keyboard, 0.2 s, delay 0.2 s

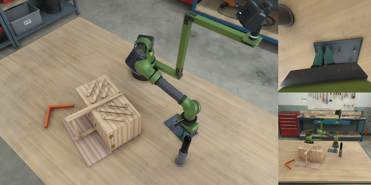R 216 970 565, 0 100 0, -65 0 76, 11. Camera 1745, 0 76 65, 100 0 0

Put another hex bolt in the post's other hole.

> x11
